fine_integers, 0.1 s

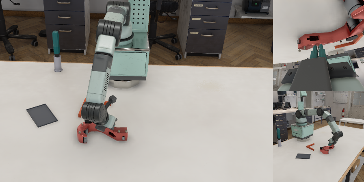R 477 -54 64, -58 28 -76, -45 -89 1, 8. Camera 1730 -39 1091, -83 6 -56, 4 100 5
47675,-5434,6413,-27399,6591,10062,833

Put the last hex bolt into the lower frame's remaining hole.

47674,-5435,6416,-27402,6592,10062,1333
